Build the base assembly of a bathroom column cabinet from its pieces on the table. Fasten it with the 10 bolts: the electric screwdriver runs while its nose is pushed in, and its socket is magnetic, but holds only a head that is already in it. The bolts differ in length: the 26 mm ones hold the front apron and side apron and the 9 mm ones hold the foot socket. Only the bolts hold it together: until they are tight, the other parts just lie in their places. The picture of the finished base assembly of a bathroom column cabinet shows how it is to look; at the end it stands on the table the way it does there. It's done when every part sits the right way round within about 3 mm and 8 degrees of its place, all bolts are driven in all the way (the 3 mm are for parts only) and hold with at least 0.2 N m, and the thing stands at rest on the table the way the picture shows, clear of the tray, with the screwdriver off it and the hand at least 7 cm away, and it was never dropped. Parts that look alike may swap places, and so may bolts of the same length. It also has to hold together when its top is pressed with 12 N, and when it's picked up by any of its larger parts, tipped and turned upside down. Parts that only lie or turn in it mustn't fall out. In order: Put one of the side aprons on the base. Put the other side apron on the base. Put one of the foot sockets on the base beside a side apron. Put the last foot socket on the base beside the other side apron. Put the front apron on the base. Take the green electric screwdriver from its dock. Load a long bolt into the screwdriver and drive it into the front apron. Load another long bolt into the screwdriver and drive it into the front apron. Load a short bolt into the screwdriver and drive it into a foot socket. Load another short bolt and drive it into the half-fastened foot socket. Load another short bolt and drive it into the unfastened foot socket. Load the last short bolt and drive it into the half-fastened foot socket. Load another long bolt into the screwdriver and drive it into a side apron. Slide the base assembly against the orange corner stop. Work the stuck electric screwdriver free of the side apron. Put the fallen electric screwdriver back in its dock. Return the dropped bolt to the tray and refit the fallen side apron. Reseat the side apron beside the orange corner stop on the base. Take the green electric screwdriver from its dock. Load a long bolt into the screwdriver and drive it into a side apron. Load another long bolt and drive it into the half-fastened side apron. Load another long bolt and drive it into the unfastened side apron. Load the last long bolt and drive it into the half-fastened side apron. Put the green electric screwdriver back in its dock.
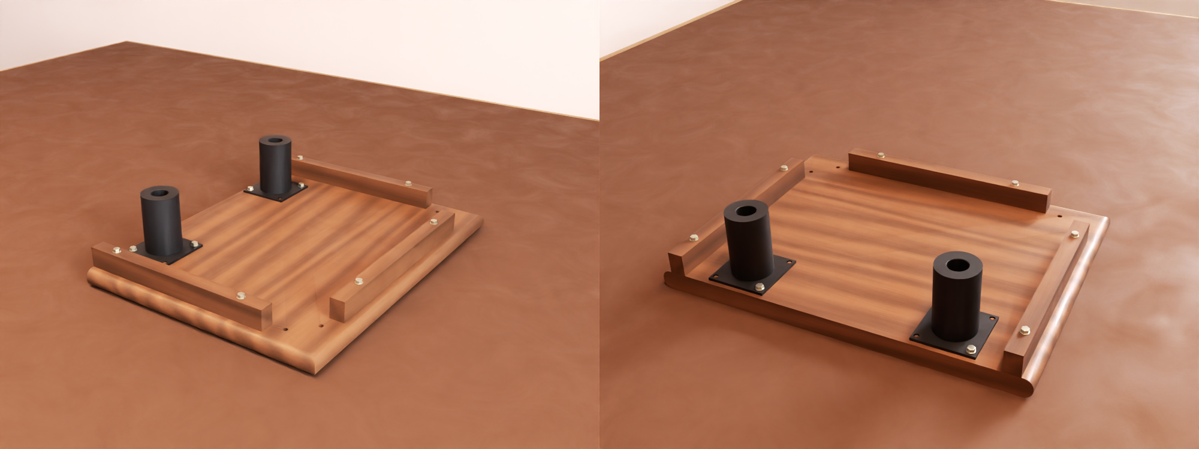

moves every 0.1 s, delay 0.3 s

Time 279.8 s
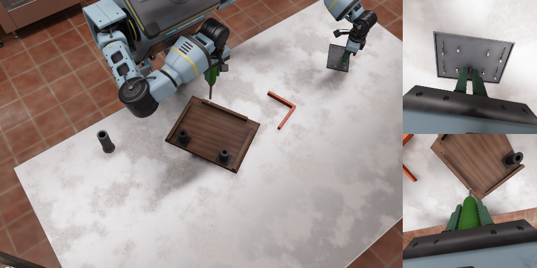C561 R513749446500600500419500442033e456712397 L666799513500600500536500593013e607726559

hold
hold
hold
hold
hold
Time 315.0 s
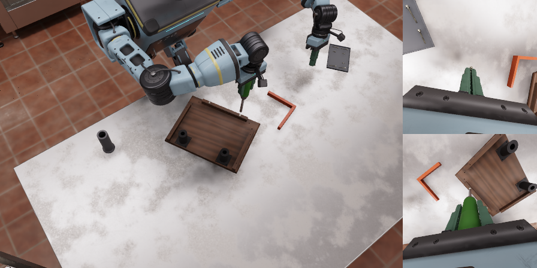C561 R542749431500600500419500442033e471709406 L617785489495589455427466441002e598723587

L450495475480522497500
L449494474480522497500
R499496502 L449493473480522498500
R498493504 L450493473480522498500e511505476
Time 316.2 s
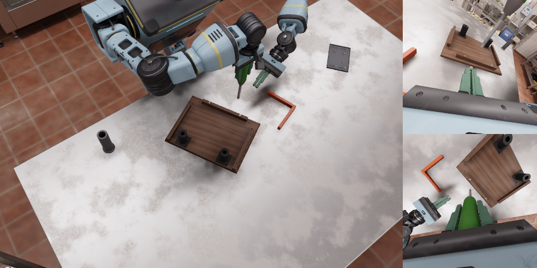C561 R538734441500600499419500442033e469693410 L551776455436534431423479560002e605738563

R499506504 L480498490492509498500
R500507500 L487500494495506499500
R501505499 L494500497
hold
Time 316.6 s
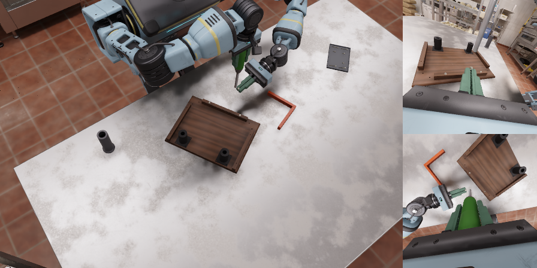C561 R536730446500600499419500442033e469692411 L537774449422523441439496579002e604746551

hold
hold
hold
hold
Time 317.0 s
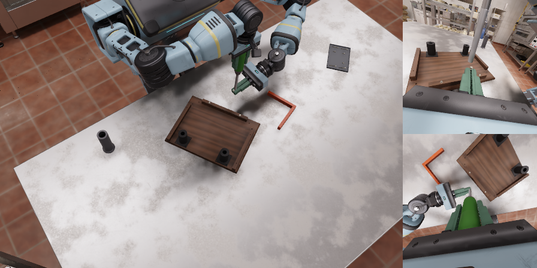C561 R536732446500600500419500442033e469693411 L534774447420521443442499581002e604747550

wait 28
R499501502
R498503503
R497504502
R497504502
R497504501 L500499500
R498504500
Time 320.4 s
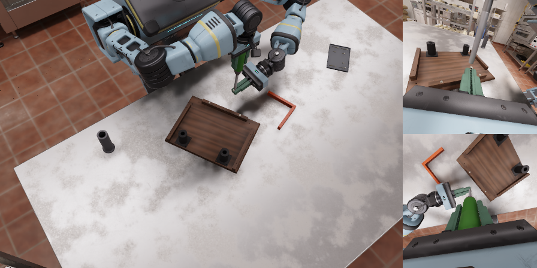C561 R536733447500600500419500442033e469693410 L534774447420521443442499581002e604747550

R499504499500493500500
R499504499500485500500
R499503500500472501500
R500503500500458501500e502508498
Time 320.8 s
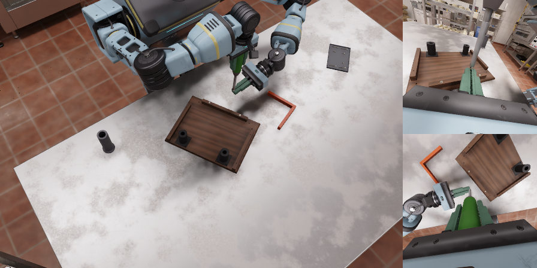C561 R535735447500600500419500441033e469695409 L534774447421521443442499581002e604747550

R500504500500451501500
R500503501500450500500
R500504501500453500500
R500503501500458501500
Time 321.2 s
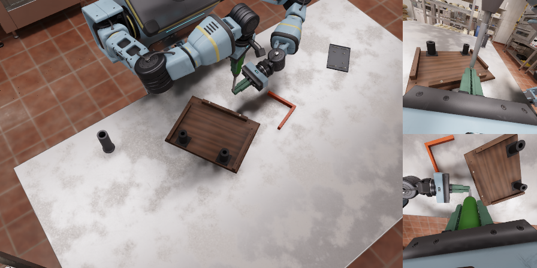C561 R535736447501600500458501409033e469698408 L534774448421522443442499581001e604746550

R500506500500472501500
R500510500 L500498500499500501500
R499509500
R499506500
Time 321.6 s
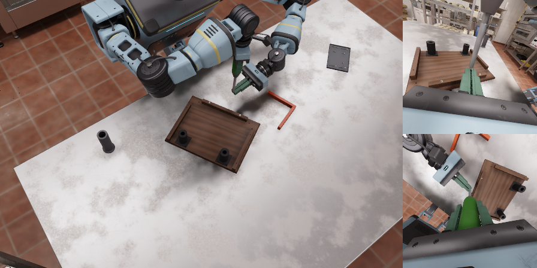C561 R535736447501600501523501403033e470702408 L534774448421522443442499581002e604746550

R499502500
R499499499
R500499499500500500500
R501500500
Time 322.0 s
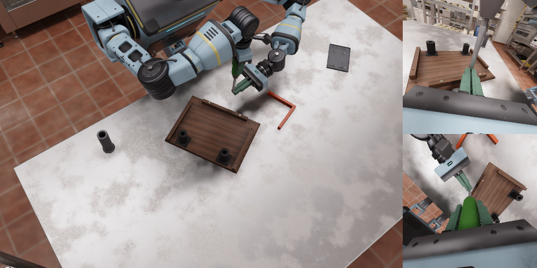C561 R535738447501600501527501404033e470703408 L534775448420522444442499581001e604747549

hold
R500499500500500500500 L500500500500500500500
hold
hold
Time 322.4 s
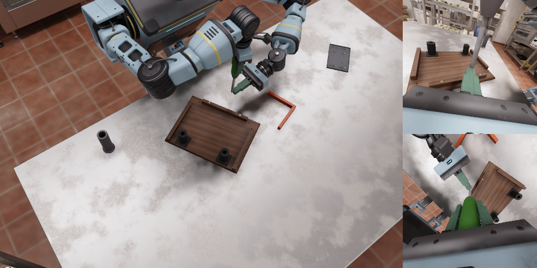C561 R534737447499600501527501404033e470702408 L534774447421522443442499581000e604747550

hold
hold
hold
hold
hold
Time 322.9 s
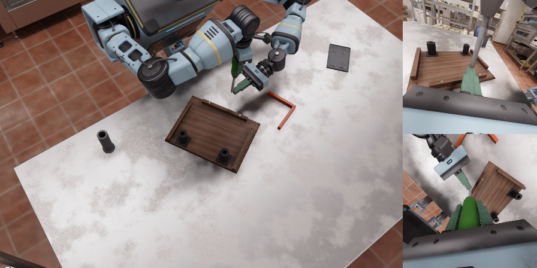C561 R534737447499600501528501404033e470702408 L534774447421522443442499581000e604747550

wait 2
L500500500500500500514
R500498501e499495500
R500497501 L501499501e500499502
Re498494501 L506498504
R498498499 L512498509
R494493496e492491497 L523494514500501498500
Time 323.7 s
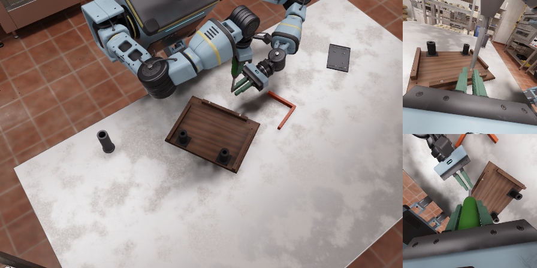C561 R534736447500600501528501404033e470701408 L535773447421522443442499581014e604746550

R487496491500504500500 L532499518501503494500
R478499484500513500500e476496486 L540502519502506490505
R470502478500521500500 L544506520502508487503
R462502474500527500500 L547507521502508485500
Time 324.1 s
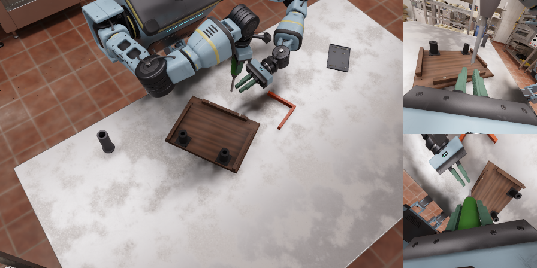C561 R532735446500600501527501404033e467699406 L542772452420524444443500582014e604742557

R457503472501530501500e452501481 L547508522503509484500
R455503470501532501500 L547510522503509483500e502487505
R455503469500533501500 L548511522503509483503
R455502469500533500500 L549509521503509484500
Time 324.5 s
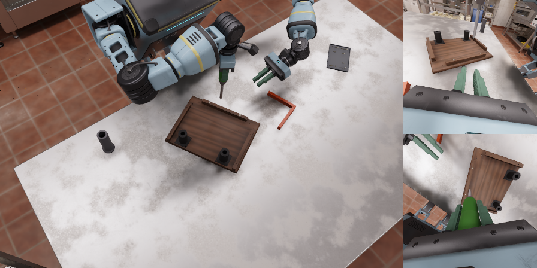C561 R518737435500600501492501400033e449699397 L562775462422542454453508588017e605736563

R456505471500531501500 L549510521504509484500
R459503473500530501500 L549507520503509484500
R466507477500526501500 L549505520503509484500
R475517484500518501500 L551506521503509483500e502491496
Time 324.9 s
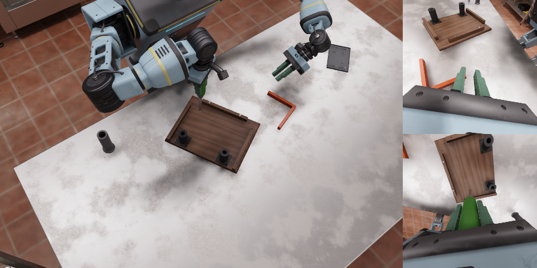C561 R498739421500600502445502417033e425701392 L583779472429562467468514594020e606732564

R485524491500510500500e480511500 L552506522503509483504
R495526497500504500500 L551506522503509484500
R500524500 L550506521503509484504
R501517501 L550507520503509483500
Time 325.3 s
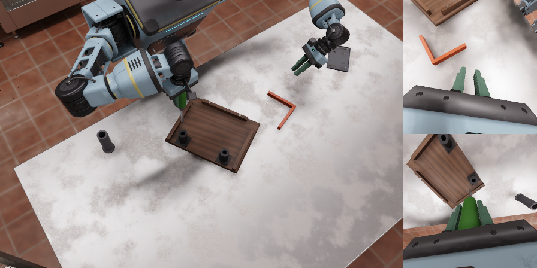C561 R484745413499600502420501440033e411705392 L606782481443579478484516598020e606728563

R501508500 L551504519503509483500
L551504520503509483500
L551505521503509483500
L551506521503509483504
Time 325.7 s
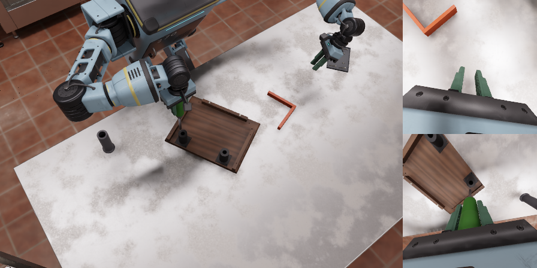C561 R484754412499600502419501441033e410709392 L628784491461591488501513599025e607726560

L550507520502508484500
L546506518502508485497
L539508515502507487500
L528513509502505490500
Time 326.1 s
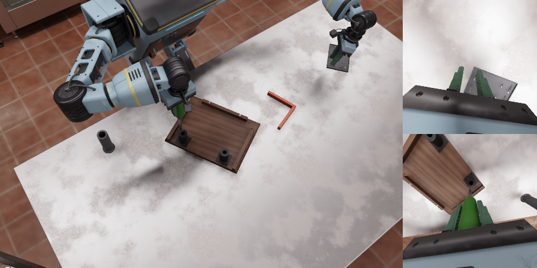C561 R484754412500600502419501441033e410709392 L650786500483598496516507598029e607726558

L518517504501503493500
L509514501
L503509500
hold
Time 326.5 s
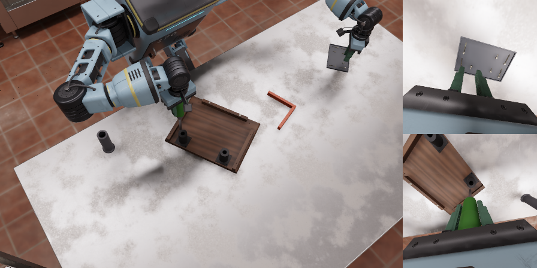C561 R484754412500600502419501441033e410709392 L665791506499600499525501597026e607728556

hold
L500500500
hold
hold
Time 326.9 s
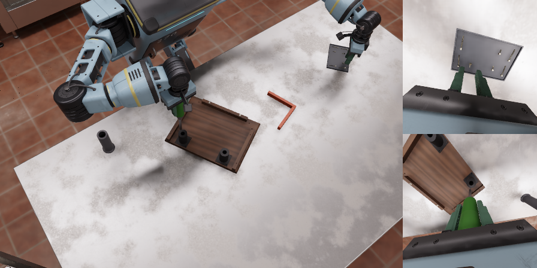C561 R484754412500600502419501441033e410709392 L666794506501600499526500597026e607728555

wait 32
R499501498
R499505495
R499507494
R499507497
R500505500
R500503500
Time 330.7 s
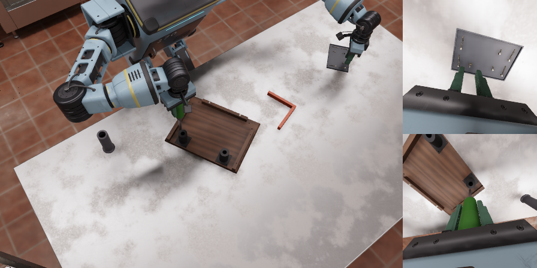C561 R484756411500600502419501441033e409710392 L666794506501600499526500597026e607728555

R500501500
R499501501
hold
R499501501
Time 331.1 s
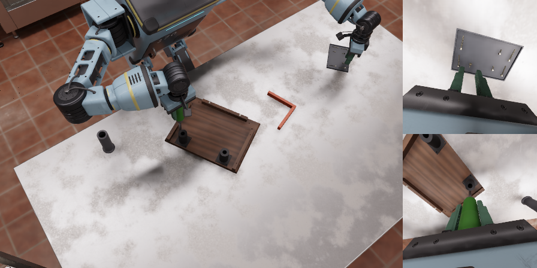C561 R484758410500600502419501441033e409711391 L666794506501600499526500597026e607728555

R499501502
R498500503
R499500502
R501501499
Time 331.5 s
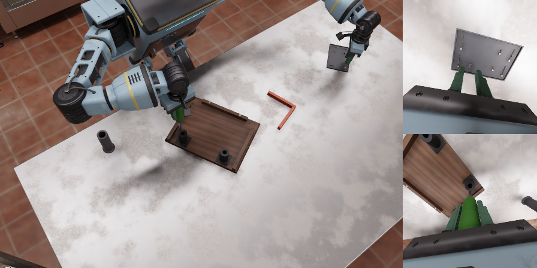C561 R484758411500600501419501441033e409711392 L666794507501600499526500597026e607728555

R502501498
R502501498
R502501497
hold
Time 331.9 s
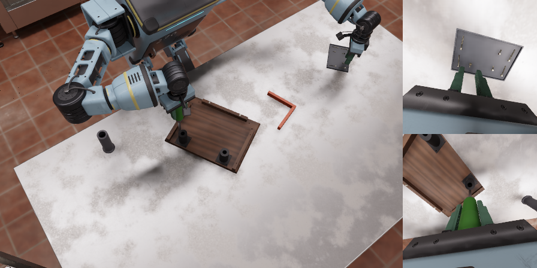C561 R483758411499600502419501441033e409712391 L666794507501600499526500597026e607728555

hold
R499501500
R499502500
R499503500
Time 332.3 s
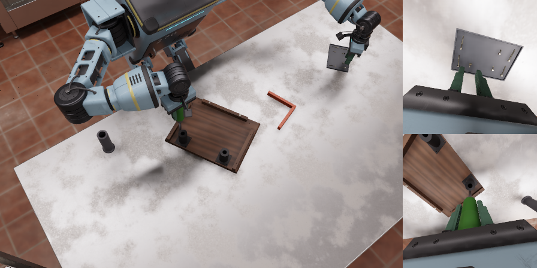C561 R484758410499600503419501441033e410712391 L666794507501600499526500597026e607728555

R500503500
hold
hold
hold
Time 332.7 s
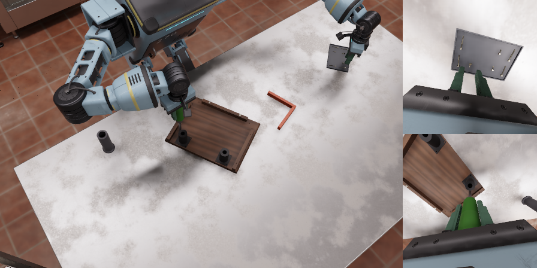C561 R484759411500600502419501441033e409712391 L666794507501600499526500597026e607728555

hold
hold
hold
hold
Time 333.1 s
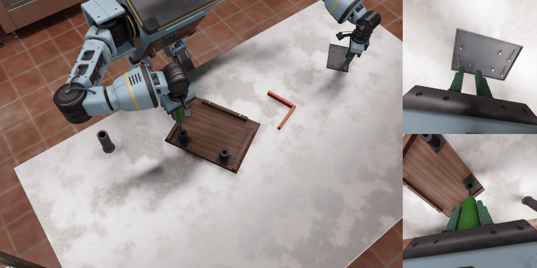C561 R484759411500600502419501441033e409712391 L666794507501600499526500597026e607728555

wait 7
R500500500
hold
hold
R500500501
hold
R500500501
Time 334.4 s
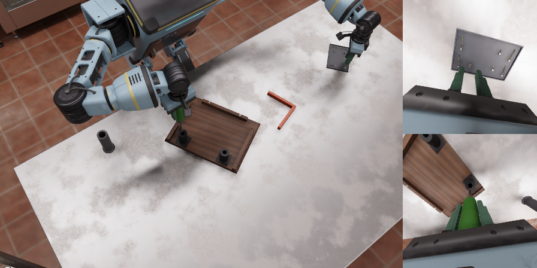C561 R484758411500600502419501441033e409712391 L666794507501600499526500597026e607728555

R499500501
R499499500
R499499499
R500499498
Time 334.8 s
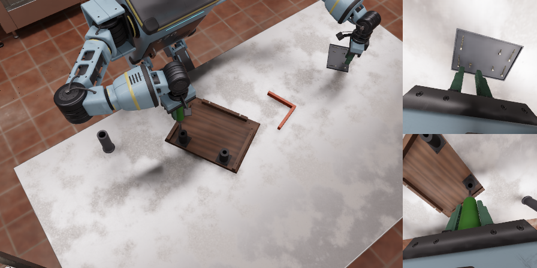C561 R484758411500600501419500441033e409712391 L666794506501600499526500597026e607728555

R501499499
R502500500
R501500501
hold
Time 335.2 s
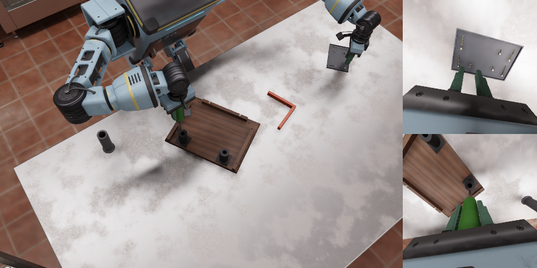C561 R484758411499600502419501441033e409712391 L666794506501600499526500597026e607728555

hold
R499500500
hold
hold
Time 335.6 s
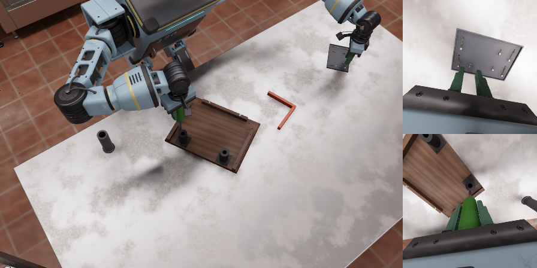C561 R484758411499600501419500441033e410712391 L666794506501600499526500597026e607728555

hold
Re509543497
hold
R500501499
